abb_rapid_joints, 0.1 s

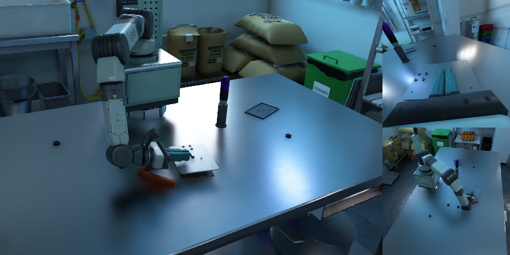R joints 37 84 12 75 -123 -81 -156, 490 -68 60, 15 97 -17, 99 -15 0, 6. Camera 1450 -645 749, -75 47 -46, 50 86 6
MoveAbsJ [36.7,84.1,11.6,74.9,-122.9,-80.7,-155.8], vmax, fine, tool0;
g_MoveTo 6.1;

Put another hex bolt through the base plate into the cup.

MoveAbsJ [36.7,84.4,11.6,74.6,-122.9,-80.7,-155.8], vmax, fine, tool0;
g_MoveTo 0.1;
